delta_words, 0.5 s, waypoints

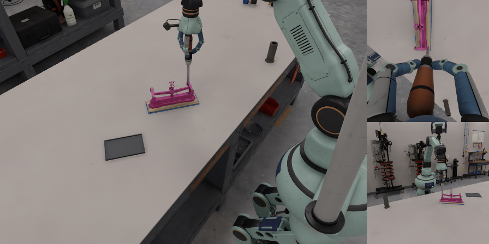R 19 608 965, -3 100 -5, 25 6 97, 22, tips 0 -25 144, 15 8 142, -14 7 142. Base. Camera 836, 0 73 69, 100 1 0

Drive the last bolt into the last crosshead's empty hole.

R right 0 close 15t500528484i480484484m520483484 B500500500
